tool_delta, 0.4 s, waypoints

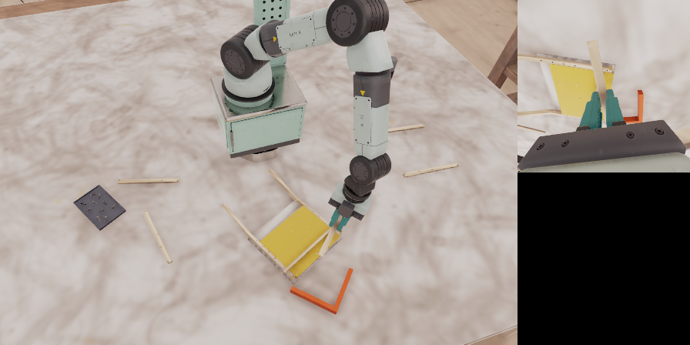R 217 909 545, -20 97 -10, 86 13 -49, 13. Camera 1010, 0 78 62, 100 0 0

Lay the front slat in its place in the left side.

R462504513507520525496
